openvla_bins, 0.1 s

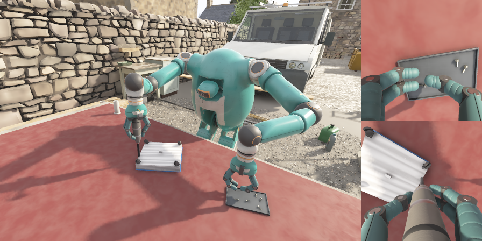R -191 63 802, -4 91 41, -88 16 -45, 24, tips 0 -21 145, 12 21 146, -12 21 146. L 220 261 688, -2 90 43, 88 22 -42, 8, tips 0 13 129, 12 -12 131, -12 -12 131. Base. Camera 1312, 2 -90 -43

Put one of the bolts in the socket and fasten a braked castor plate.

128 128 128 128 128 128 19 128 128 128 128 128 128 128 128 128 128 128 128 128 128 128 17 128 128 128 128 128 128 128 128 128 128 128 128
